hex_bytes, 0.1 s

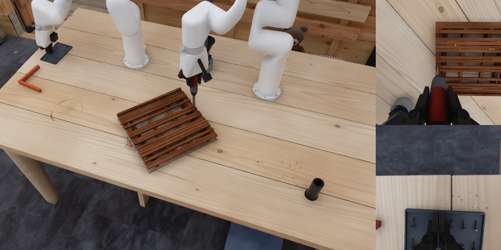R -718 1091 1368, -20 98 7, 34 0 94, 2. L 16 908 948, 2 100 -1, -86 1 -51, 32. Camera 1122, -1 78 62, 100 1 0

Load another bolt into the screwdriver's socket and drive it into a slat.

800800800800800800FFF801800812800800800FFF
